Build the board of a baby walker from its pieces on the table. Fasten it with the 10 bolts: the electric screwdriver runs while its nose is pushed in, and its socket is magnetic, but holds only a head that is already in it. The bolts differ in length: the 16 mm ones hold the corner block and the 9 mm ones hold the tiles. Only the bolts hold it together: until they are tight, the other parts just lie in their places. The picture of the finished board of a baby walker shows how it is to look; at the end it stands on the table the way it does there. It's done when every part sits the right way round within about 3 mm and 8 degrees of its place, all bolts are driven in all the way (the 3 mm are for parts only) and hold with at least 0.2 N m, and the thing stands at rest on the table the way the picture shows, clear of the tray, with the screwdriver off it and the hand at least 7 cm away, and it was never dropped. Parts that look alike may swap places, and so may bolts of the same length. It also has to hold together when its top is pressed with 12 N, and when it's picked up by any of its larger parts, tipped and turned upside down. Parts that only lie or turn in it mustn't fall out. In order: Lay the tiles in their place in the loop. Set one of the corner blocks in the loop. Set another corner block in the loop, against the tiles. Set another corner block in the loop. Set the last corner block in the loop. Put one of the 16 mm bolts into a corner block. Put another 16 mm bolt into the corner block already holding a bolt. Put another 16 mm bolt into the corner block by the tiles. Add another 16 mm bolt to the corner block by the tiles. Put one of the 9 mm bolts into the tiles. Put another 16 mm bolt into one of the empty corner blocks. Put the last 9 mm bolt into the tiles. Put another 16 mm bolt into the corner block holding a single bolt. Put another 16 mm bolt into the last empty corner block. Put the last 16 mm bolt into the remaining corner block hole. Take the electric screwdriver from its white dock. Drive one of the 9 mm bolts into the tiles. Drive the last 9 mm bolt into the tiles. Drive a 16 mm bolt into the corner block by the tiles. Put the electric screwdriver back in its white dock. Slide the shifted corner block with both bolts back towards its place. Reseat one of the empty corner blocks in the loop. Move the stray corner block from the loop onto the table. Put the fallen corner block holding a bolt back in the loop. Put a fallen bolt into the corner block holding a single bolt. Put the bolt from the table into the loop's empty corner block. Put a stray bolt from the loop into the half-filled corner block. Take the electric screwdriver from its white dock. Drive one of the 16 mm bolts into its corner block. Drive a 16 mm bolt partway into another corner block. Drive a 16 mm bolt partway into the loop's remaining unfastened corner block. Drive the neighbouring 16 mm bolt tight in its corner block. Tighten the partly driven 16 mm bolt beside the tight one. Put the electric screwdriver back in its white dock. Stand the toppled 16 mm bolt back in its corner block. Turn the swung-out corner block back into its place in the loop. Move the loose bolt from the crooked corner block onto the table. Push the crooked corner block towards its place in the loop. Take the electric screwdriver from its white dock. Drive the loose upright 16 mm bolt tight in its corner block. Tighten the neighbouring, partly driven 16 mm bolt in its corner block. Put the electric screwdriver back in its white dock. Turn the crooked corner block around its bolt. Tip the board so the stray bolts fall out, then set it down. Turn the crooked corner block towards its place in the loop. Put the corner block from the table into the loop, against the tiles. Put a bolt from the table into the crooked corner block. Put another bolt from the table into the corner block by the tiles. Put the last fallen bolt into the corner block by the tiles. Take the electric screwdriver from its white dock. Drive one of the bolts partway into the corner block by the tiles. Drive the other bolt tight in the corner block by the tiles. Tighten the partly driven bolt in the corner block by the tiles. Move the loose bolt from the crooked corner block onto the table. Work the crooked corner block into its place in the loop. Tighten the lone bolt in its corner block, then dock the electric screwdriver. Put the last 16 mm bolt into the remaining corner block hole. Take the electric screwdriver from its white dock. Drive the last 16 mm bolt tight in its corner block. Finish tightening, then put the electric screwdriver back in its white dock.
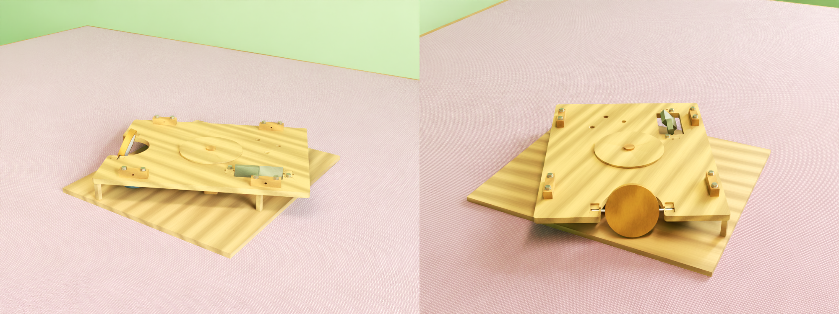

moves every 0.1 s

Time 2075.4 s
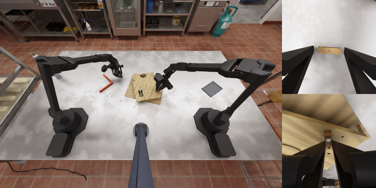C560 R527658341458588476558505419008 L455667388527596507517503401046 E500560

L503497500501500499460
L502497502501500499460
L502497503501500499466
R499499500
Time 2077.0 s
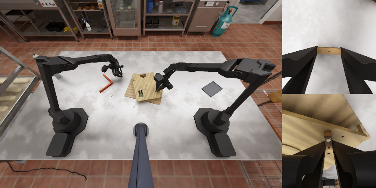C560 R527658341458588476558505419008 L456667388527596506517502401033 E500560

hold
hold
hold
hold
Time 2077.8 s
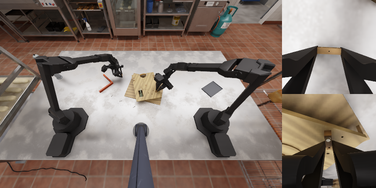C560 R527658341459588474561506421008 L456666387527596506516501401033 E500560

R498495502501490501500 L504450506
R497495502501490501500 L504452506
R497495502501490501500 L503461506
R498495502501490501500
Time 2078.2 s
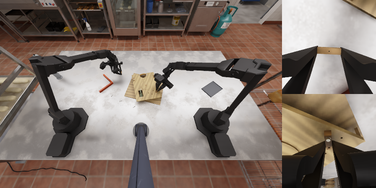C560 R527658341462588470569505428008 L456658387528596506516502401033 E500560

R498495501502490501500
R498495501502489501500
R497495500501489500500
R497495500501489500500
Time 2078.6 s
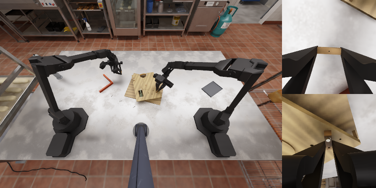C560 R527658340466588466577505437008 L456657387528596506516502401033 E500560

R497495500501489501500
R497495501501489501500
R497495501501490501500
R497495501501490501500
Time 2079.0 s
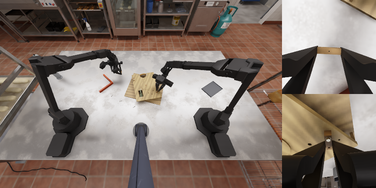C560 R528658340471588462584505446008 L456657387528596506516502401033 E500560

R498495501502489501500
R498495501502489501500
R498495501502489501500
R498495501501490501500
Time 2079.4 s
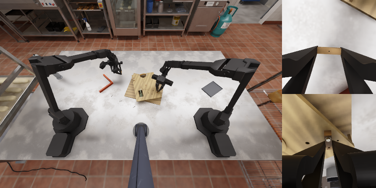C560 R528658339475588460590505456008 L456657387528596506516502401033 E500560

R498495501501490500500
R498495501501489500500
R498495501501489501500
R498495501501489501500
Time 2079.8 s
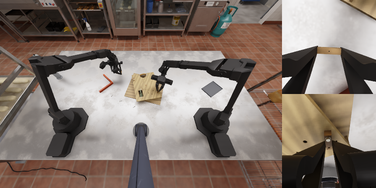C560 R529658339480588457594505467008 L456657387528596506516502401033 E500560

R498495501501490501500
R498495502502490501500
R498495502502489501500
R498495501502489501500
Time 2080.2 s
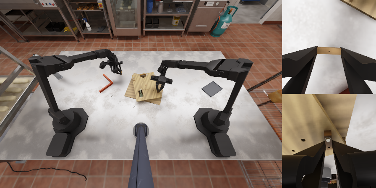C560 R529658339485588456597505477008 L456657387528596506516502401033 E500560

R498495501501489500500
R498495501501489500500
R498495502501489501500
R498495502501489501500
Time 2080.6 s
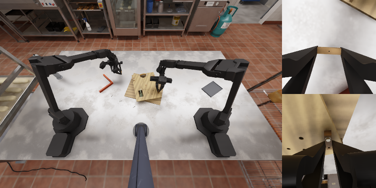C560 R530658339491589454599504489008 L456657387528596506516502401033 E500560

R498494502502490501500
R498494502502490501500
R499494501502489501500
R499494501501488501500
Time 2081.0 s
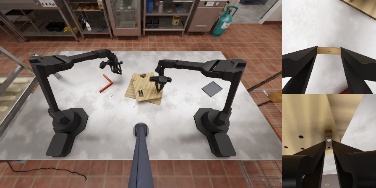C560 R530658339496589454600503497008 L456657387528596506516502401033 E500560

R499494501501487501500
R499495501501486502500
R498495501501488501500
R498495501501489501500
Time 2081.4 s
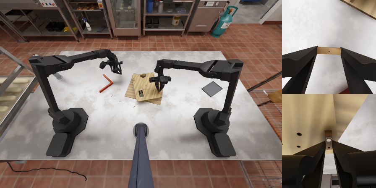C560 R531658339502589454599503511008 L456657387528596506516502401033 E500560

R498495501501490501500
R497495501502491501500
R497495501502493501500
hold
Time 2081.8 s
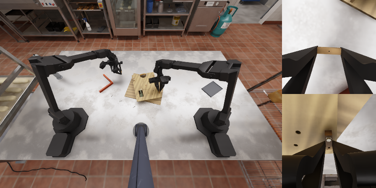C560 R531658339507589455598503520008 L456657387528596506516502401033 E500560

R496495501501497501514
R496495501501498501511
hold
hold
hold
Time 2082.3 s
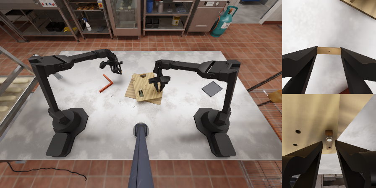C560 R531658338508589455598502521019 L456657387528596506516502401033 E500560

hold
R496489502501500502500
R496480503502500503500
R495473503503500504500
R495469503
R495469504
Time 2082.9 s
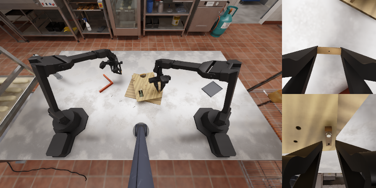C560 R531656338508589455598502522019 L456657387528596506516502401033 E500560

hold
hold
hold
hold
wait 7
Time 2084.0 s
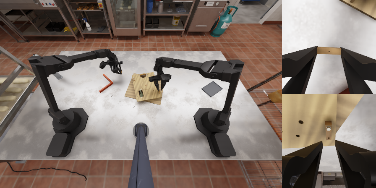C560 R531654338508589455598503522019 L456657387528596507516502401033 E500560

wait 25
R496484503
R496479503
R497472503502502503500
R496466503502506503500
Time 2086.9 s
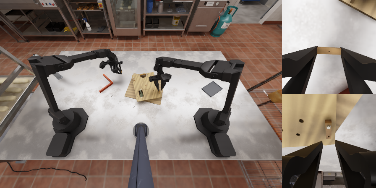C560 R531652338508589455598502521019 L456656387528596507516502401033 E500560

R494462504501511503500 L503482504
R492466506500517503500 L506486504
R491472508499520503500 L511490504
R492480507498519502500 L517489504505500498500
